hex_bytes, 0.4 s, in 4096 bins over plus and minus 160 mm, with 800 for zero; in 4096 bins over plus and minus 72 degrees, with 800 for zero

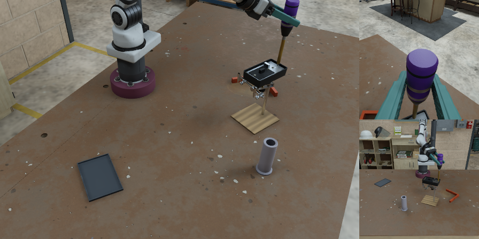R 319 416 915, 87 46 17, 18 1 -98, 37. Camera 767, 0 66 75, 100 -1 0

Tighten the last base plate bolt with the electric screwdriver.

7E07FD80F800800800A98
